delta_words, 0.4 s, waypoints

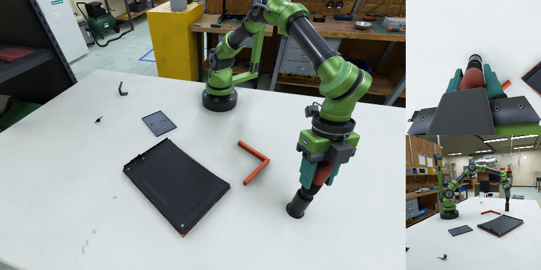R 247 384 252, 4 97 -24, -99 1 -14, 41. Camera 542, -2 69 73, 100 2 0

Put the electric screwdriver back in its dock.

R down 9 close 10
